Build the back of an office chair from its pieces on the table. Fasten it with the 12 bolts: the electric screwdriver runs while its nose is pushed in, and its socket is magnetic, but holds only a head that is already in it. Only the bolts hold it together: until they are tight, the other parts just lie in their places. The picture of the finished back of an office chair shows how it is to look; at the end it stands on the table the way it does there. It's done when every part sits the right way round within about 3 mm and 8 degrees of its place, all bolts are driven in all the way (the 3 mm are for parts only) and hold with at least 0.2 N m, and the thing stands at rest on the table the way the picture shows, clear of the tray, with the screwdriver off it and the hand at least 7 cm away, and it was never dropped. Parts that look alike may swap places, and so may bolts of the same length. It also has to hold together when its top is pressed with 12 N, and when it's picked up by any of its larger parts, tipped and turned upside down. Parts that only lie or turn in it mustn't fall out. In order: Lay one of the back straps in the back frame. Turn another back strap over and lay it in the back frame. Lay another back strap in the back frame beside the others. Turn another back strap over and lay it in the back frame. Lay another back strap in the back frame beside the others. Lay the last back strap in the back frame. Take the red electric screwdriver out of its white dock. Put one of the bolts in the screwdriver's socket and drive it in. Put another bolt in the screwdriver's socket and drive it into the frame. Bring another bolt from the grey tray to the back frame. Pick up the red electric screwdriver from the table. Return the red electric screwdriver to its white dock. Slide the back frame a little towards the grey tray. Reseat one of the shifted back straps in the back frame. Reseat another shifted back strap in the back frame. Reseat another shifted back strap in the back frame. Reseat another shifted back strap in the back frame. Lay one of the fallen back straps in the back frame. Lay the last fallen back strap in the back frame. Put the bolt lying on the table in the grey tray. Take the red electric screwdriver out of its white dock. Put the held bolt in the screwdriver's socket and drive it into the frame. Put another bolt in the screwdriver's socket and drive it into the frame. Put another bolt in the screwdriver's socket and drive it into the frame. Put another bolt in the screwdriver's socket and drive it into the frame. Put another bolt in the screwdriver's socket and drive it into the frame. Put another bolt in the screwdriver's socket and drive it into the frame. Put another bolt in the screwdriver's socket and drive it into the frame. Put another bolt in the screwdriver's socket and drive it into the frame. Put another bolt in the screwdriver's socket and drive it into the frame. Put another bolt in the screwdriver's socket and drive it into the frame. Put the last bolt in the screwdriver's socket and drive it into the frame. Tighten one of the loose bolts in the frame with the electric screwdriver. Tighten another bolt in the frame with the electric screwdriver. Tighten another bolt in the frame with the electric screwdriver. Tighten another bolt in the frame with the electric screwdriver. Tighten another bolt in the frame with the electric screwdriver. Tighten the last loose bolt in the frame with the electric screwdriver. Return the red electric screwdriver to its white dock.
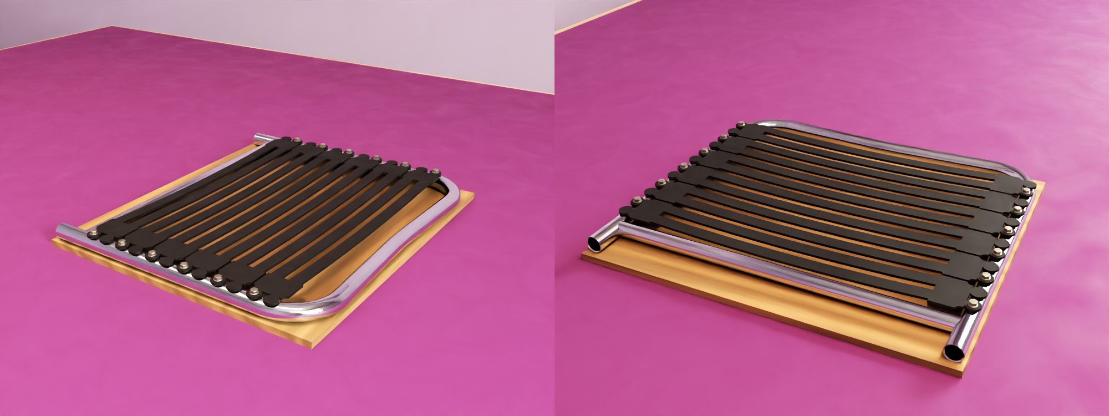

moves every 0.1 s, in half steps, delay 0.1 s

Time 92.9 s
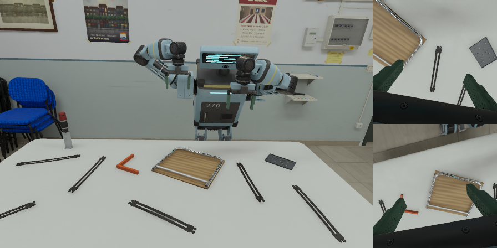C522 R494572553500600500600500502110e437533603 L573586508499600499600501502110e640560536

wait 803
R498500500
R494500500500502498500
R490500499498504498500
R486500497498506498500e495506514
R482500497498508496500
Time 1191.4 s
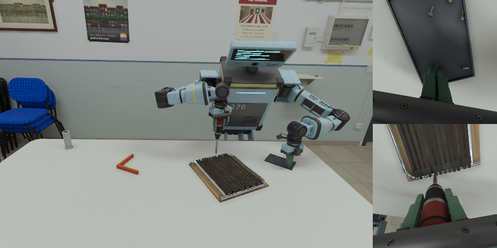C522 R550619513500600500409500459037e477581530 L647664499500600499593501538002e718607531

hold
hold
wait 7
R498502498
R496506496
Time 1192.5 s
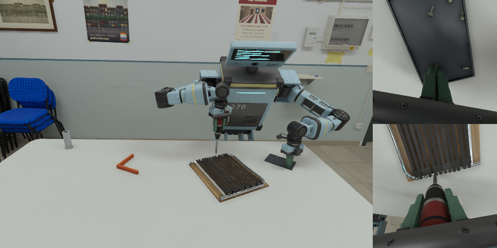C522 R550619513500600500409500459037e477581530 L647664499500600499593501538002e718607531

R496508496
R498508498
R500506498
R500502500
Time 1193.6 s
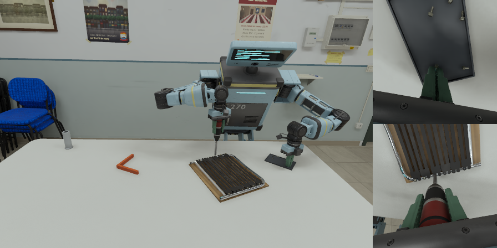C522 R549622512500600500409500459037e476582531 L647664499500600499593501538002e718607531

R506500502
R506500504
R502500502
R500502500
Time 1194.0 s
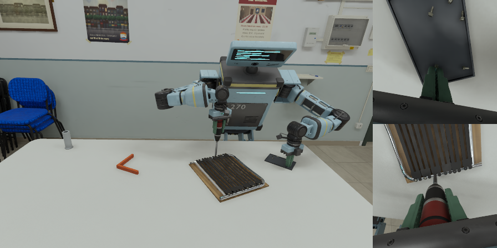C522 R550622513499600500409500459037e477583530 L647664499500600499593501538002e718607531

hold
R502500500
R502500500
hold
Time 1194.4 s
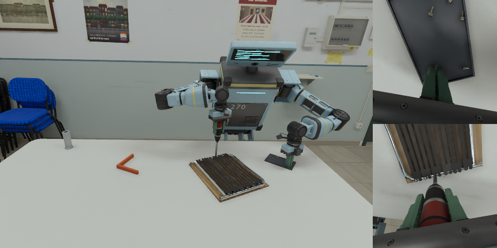C522 R550623512500600500409500459037e477583531 L647664499500600499593501538002e718607531

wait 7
R500500500
R500504500
R502510500
R502512500
hold
hold
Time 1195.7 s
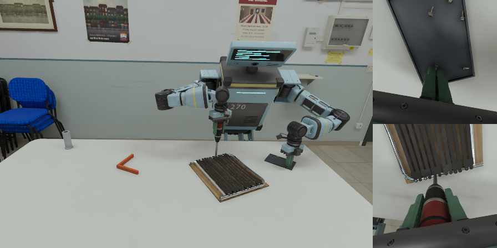C522 R550624513499600500409499459037e477584530 L647664499500600499593501538002e718607531

hold
hold
hold
hold
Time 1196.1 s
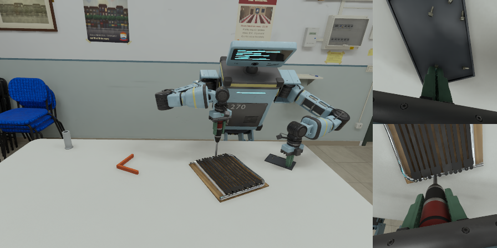C522 R550624513499600500409499459037e477584530 L647664499500600499593501538002e718607531

hold
hold
hold
hold
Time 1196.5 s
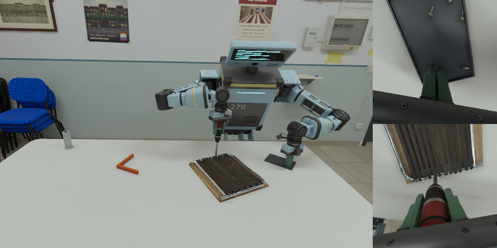C522 R550624513499600500409499459037e477584530 L647664499500600499593501538002e718607531

hold
hold
R500506500
hold
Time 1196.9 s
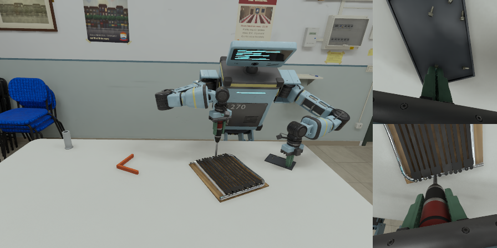C522 R550624513499600500409499459037e477584530 L647664499500600499593501538002e718607531

hold
hold
hold
R500506500
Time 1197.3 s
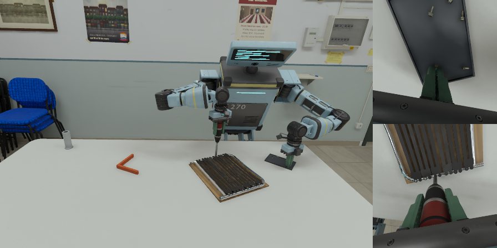C522 R550624513499600500409499459037e477584530 L647664499500600499593501538002e718607531

hold
hold
hold
R500506500
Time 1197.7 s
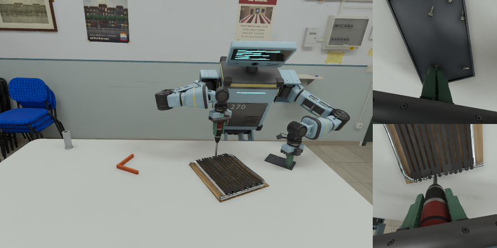C522 R550624513499600500409500459037e477584531 L647664499500600499593501538002e718607531

hold
hold
hold
hold
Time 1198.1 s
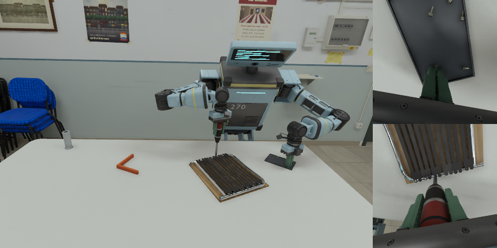C522 R550624513499600500409500459037e477584531 L647664499500600499593501538002e718607531

R498504502
hold
hold
R500506500
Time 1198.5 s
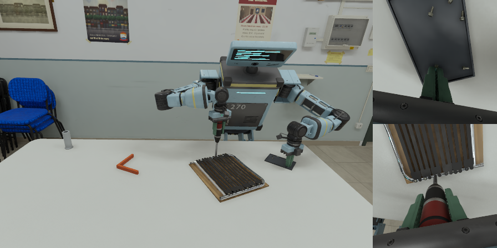C522 R550624513500600500409500459037e476584531 L647664499500600499593501538002e718607531

hold
hold
hold
hold
R500506500
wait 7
R500502502
R500498502
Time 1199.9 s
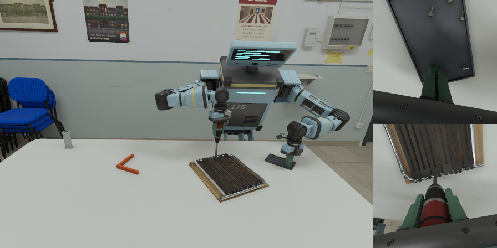C522 R550624513500600500409500459037e477584531 L647664499500600499593501538002e718607531

R500496500
R500498500502496500500e500492500
R500498500502494500500
R500496500500494500500
